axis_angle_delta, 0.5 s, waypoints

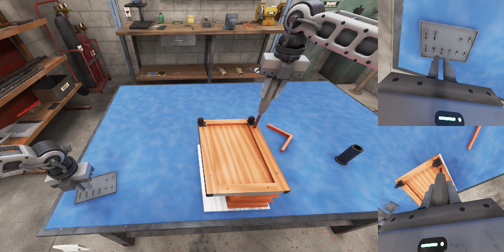R 544 -266 1090, 1 0 -100, -21 -98 0, 29. L 350 377 821, 0 0 -100, 22 -98 0, 12. Base. Head 0 45. Camera 120 1 1366, 71 0 -71, 0 -100 0

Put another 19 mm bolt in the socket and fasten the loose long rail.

right position: 0.1 -0.1 -0.8; rotation: -0.75 0.33 -0.57 0.2; gripper: 0.0
left position: -0.2 -0.1 -2.1; rotation: -0.01 0.42 0.91 0.7; gripper: 1.2
base: 0.0 0.0 0.0
head: -0.1 0.0
